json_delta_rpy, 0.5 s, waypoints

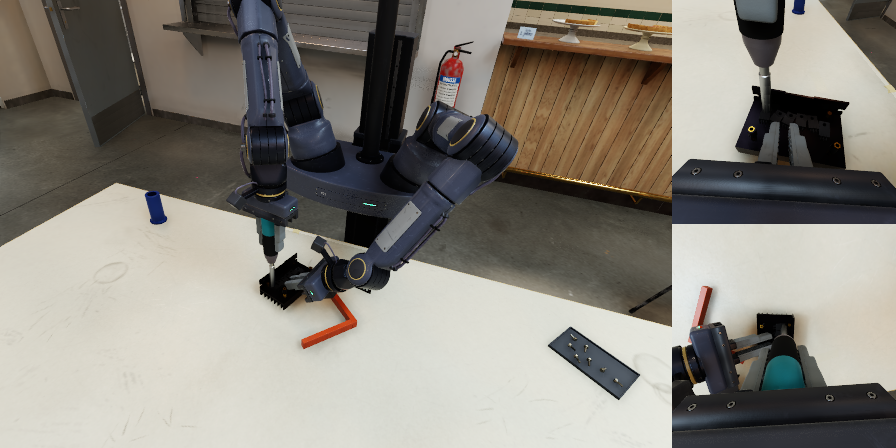R 468 -92 915, 2 0 -100, -18 -98 0, 33. L 453 -48 795, -15 -81 -56, -98 18 0, 11. Base. Camera 1037 223 1420, -78 -24 -57, -33 94 6

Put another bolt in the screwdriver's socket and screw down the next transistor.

{"right": {"position": {"x": -0.3, "y": -0.1, "z": 22.6}, "rotation": {"roll": 0.0, "pitch": 0.3, "yaw": 0.0}, "grip": 0.00}, "left": {"position": {"x": -0.1, "y": 0.8, "z": -4.5}, "rotation": {"roll": 0.7, "pitch": -0.2, "yaw": 0.1}}, "base": {"forward": 0.0, "left": 0.1, "turn_left": 0.0}}
